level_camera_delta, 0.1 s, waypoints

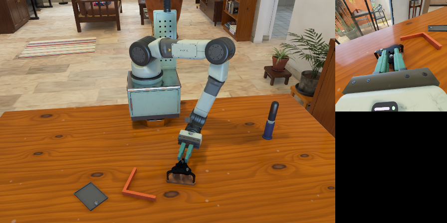R 54 743 796, -33 24 -91, -94 -3 34, 20. Camera 817, -1 55 84, 100 1 0

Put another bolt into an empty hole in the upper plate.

R506485516501500499500
